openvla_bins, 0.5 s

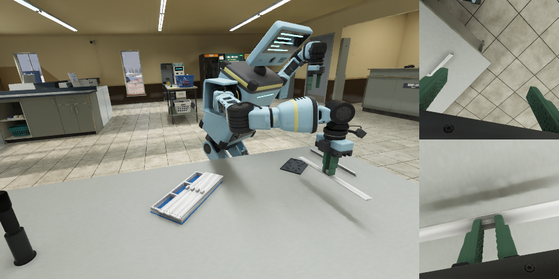R 418 107 718, 4 94 33, 22 31 -92, 17. L 620 -314 1218, 4 94 32, 72 -26 65, 110. Base. Camera 474, -4 -95 -32

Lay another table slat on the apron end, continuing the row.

128 128 128 128 128 128 1 128 128 128 128 128 128 255 126 117 124
